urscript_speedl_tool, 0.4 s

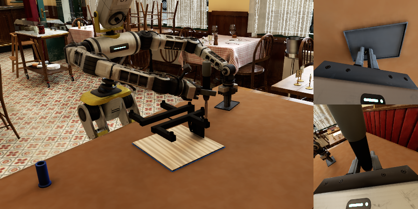R 196 405 1145, 93 26 26, 27 0 -96, 29. L 383 674 1665, 0 100 0, 84 0 54, 12. Base. Camera 690, -2 37 93, 100 4 0

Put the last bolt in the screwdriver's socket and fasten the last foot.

speedl(in_tool([0.000, 0.000, 0.000, 0.00, 0.00, 0.00]), a=5) # right
rq_move(255) # right
speedl(in_tool([-0.023, 0.000, -0.020, 0.00, 0.00, 0.00]), a=5) # left
rq_move(227) # left
set_base([0.000, 0.000, 0.000])
